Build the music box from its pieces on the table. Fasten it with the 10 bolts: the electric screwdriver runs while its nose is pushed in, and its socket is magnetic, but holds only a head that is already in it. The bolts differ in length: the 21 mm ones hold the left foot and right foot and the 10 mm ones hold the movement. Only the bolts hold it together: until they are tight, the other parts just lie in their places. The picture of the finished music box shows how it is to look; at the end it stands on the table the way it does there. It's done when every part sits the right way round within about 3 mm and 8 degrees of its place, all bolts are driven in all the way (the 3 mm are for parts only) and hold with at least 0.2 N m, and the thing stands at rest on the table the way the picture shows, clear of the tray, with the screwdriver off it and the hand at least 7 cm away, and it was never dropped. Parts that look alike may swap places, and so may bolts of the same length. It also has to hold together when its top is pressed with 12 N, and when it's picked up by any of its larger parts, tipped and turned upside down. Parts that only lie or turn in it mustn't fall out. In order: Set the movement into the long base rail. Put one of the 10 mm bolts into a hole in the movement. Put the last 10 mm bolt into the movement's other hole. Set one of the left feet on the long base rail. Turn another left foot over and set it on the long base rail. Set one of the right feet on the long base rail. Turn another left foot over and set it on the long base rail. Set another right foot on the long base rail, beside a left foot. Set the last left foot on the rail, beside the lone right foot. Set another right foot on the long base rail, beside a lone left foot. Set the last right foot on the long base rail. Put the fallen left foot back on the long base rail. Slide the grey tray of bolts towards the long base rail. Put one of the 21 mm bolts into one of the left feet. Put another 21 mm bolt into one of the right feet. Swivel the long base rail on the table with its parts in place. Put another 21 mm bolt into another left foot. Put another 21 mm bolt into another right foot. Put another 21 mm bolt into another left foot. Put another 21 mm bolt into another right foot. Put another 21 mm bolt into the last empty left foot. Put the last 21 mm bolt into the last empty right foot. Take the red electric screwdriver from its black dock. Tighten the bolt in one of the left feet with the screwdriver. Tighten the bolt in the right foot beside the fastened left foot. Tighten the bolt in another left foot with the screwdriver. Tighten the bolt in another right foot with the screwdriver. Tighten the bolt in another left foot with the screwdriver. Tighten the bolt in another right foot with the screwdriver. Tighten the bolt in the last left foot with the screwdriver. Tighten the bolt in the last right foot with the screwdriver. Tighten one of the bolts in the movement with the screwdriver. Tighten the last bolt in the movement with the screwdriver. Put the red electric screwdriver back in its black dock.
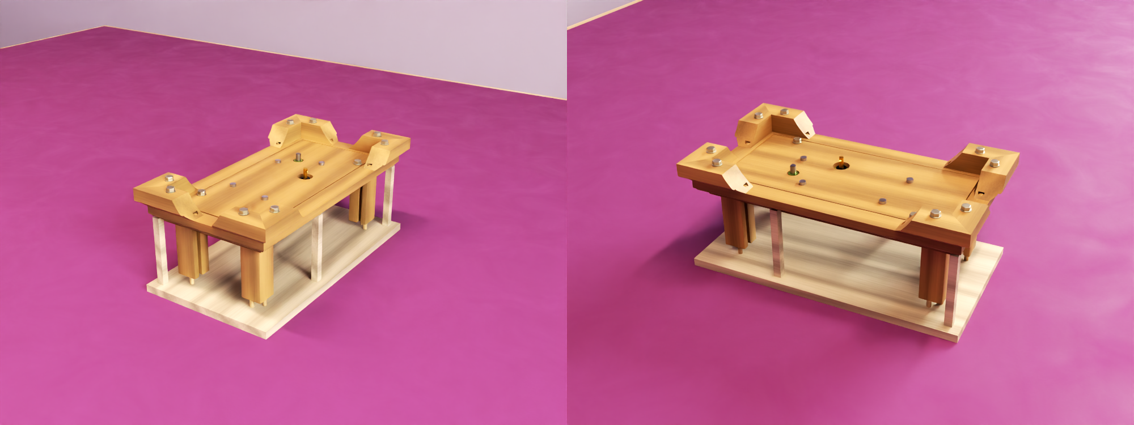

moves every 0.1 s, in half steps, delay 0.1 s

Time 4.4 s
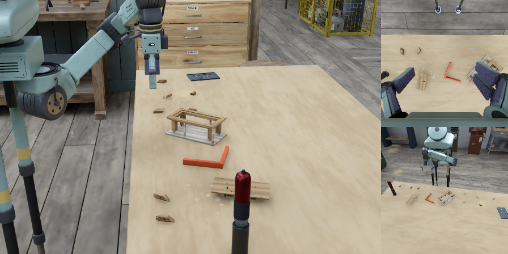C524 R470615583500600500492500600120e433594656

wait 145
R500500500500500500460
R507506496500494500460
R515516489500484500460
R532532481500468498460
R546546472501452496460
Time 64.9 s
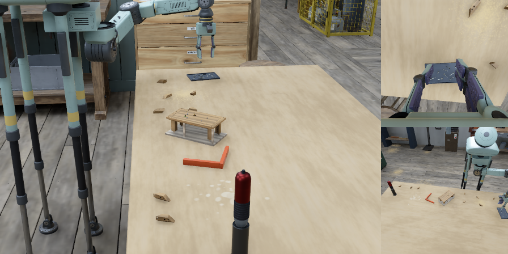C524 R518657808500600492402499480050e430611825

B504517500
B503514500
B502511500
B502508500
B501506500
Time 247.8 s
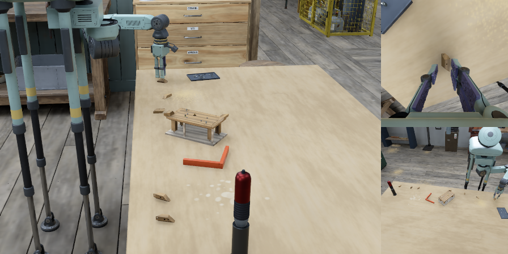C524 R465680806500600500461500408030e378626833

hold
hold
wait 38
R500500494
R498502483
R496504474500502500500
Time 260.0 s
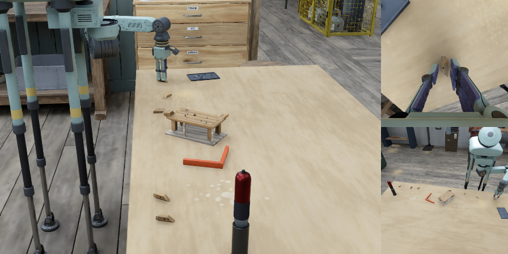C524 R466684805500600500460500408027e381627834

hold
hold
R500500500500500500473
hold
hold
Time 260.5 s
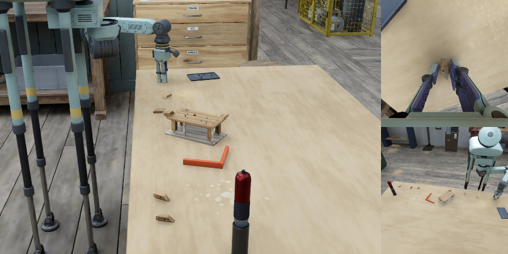C524 R467686805500600500460500408020e381628834

hold
hold
hold
hold
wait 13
R500492500e500504500
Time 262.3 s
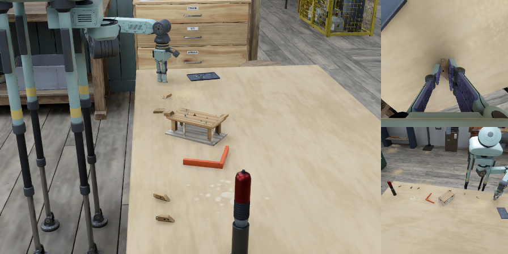C524 R467686805500600500460500408017e381628834

R500480500
R501466488500504500500
R505456462500514500500
R509460432500524500500
R510476410500532500500
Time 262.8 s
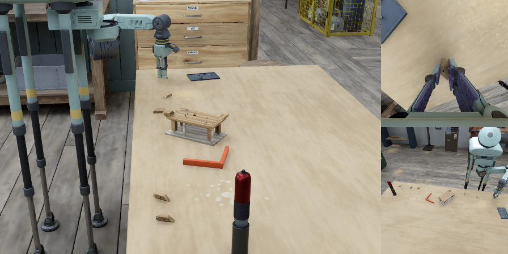C524 R468677797501600500452501412017e385624835

R512490402500534502500
R513492398500536502500
R516488397498538500500
R518486397498538500500
R520484398498538500500e621486495
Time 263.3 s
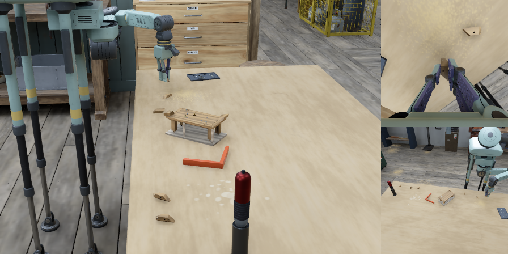C524 R471674771500600501426501433017e410618837

R521486400498536500500
R519488402498536500500
R515490401498538500500
R515488399498538500500
R517486401498536500500
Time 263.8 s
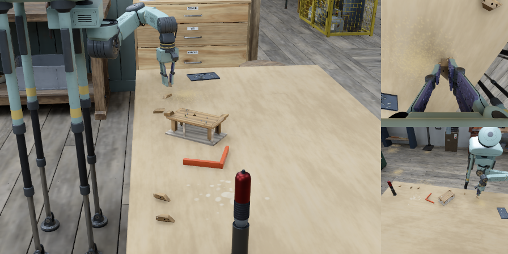C524 R475670745500600500408501461017e443613829

R519484400498536500500
R519484400498538500500
R515484401500538502500
R512484402500536500500
R513486398498536500500
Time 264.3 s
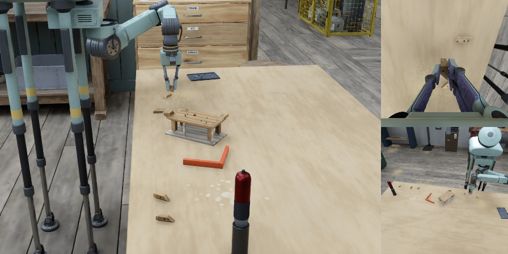C524 R479666719500600501400500494017e470607808

R518488397498538500500
R519488400498538500500
R519486402498536500500
R517486401498536500500
R517488401498536500500
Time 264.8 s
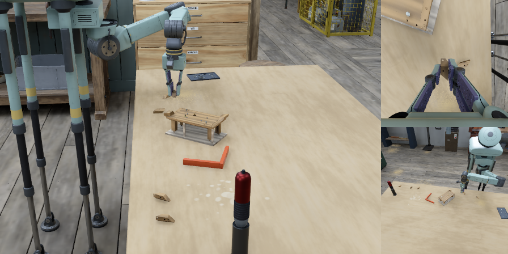C524 R483663692499600500404499527017e487606782

R519492402498538500500e539510403
R518494404499536498500
R513502423499526498500
R507514456498516500500
R501520488
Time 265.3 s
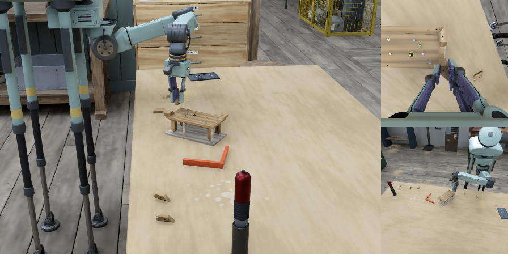C524 R487663671499600500414499551017e494607761

hold
R502504500
hold
hold
hold
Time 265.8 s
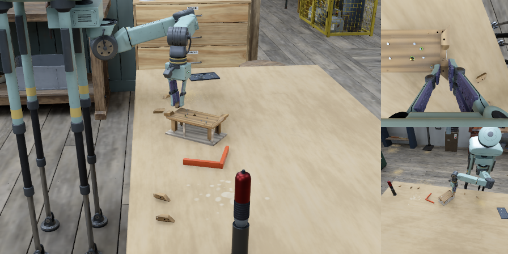C524 R487664671499600499414500552017e494608761

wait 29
R498502500
R496510501500500498500
R495516503
R498514501
R500510500
R500508500
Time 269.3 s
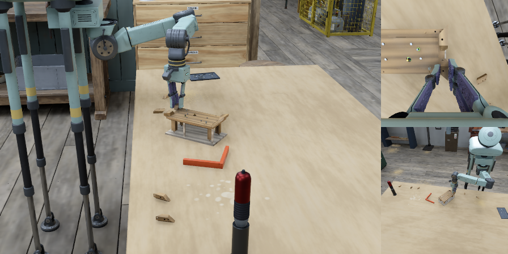C524 R486667671500600500414500552017e494609762

R500506500
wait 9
R498504500
hold
R498504501
R500504502
hold
R500504500
R500504498
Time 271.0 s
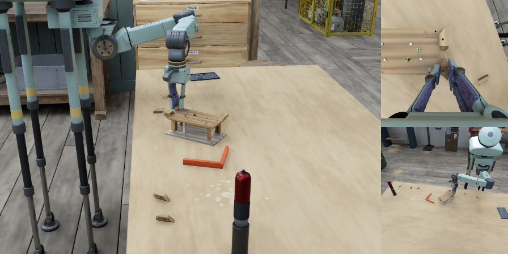C524 R486668671501600499414501551017e494610762

hold
R498500500
hold
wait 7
R500500500500500500514
R500500500500500500508
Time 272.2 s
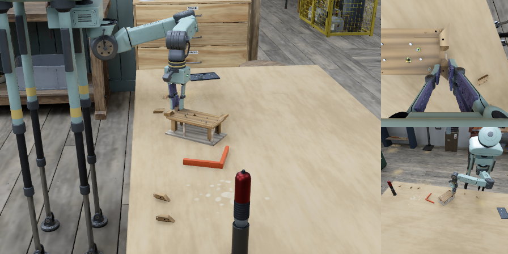C524 R486668671501600500414501551017e494610761

hold
hold
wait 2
R500498500
R500488502
R500478502
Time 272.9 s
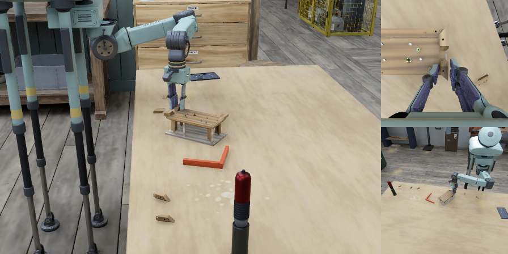C524 R486668671501600500414501551025e494609762

R500474500
R500474500
R500484500
R500494500
hold
